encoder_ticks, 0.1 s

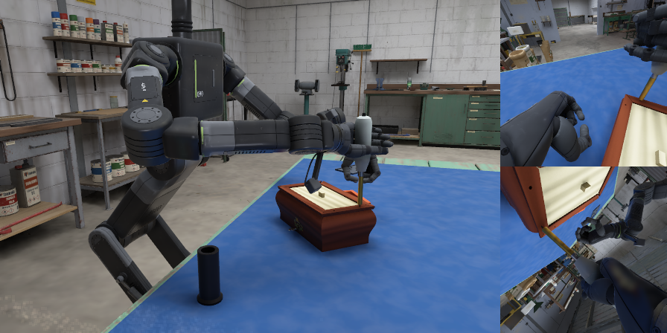R joints 50 50 -53 86 -47 29 12, 623 -194 237, 95 30 -6, -30 93 -20, 0, tips 17 63 117, 20 79 126, 4 44 123, -12 60 120, -28 86 110. L joints 47 15 -53 86 30 -58 63, 559 -44 107, 0 -51 -86, -100 0 0, 2, tips 17 -35 106, 18 -59 108, 7 -43 74, -10 -40 66, -21 -39 59. Torso joints 310. Base. Camera 631 -1073 401, -35 91 -24, 94 35 -1
2613,2622,1448,3026,1517,2377,2186,0,17,63,117,20,79,126,4,44,123,-12,60,120,-28,86,110,2577,2215,1447,3023,2391,1385,2764,2,17,-35,106,18,-59,108,7,-43,74,-10,-40,66,-21,-39,59,310,0,0,2048

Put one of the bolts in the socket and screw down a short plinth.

2606,2621,1452,3025,1519,2376,2178,0,20,88,100,19,74,126,5,34,117,-12,60,120,-27,86,110,2578,2215,1447,3022,2391,1385,2764,1,17,-35,106,18,-59,107,6,-43,74,-10,-40,66,-21,-39,59,310,0,0,2048
